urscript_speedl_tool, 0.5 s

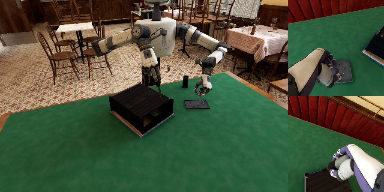R 49 379 743, 24 97 8, 8 7 -99, 25, tips 14 23 124, 24 61 126, 6 65 126, -10 43 56, -22 42 51. L 313 605 914, -53 85 -2, -26 -14 96, 1, tips 18 -35 106, 18 -59 108, 7 -43 74, -10 -40 66, -21 -39 59. Base. Camera 1441, -2 55 83, 100 4 0

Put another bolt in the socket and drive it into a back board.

speedl(in_tool([-0.177, 0.092, -0.032, -0.06, -0.33, 0.04]), a=5) # right
rq_move(226) # right
set_thumb([0.000, 0.000, 0.000]) # right
set_index([0.000, 0.000, 0.000]) # right
set_middle([0.000, 0.000, 0.000]) # right
set_ring([0.000, 0.000, 0.000]) # right
set_little([0.000, 0.000, 0.000]) # right
speedl(in_tool([-0.014, 0.015, 0.057, 0.27, -0.55, -0.14]), a=5) # left
rq_move(254) # left
set_thumb([0.000, 0.000, 0.000]) # left
set_index([0.000, 0.000, 0.000]) # left
set_middle([0.000, 0.000, 0.000]) # left
set_ring([0.000, 0.000, 0.000]) # left
set_little([0.000, 0.000, 0.000]) # left
set_base([0.000, 0.000, 0.000])
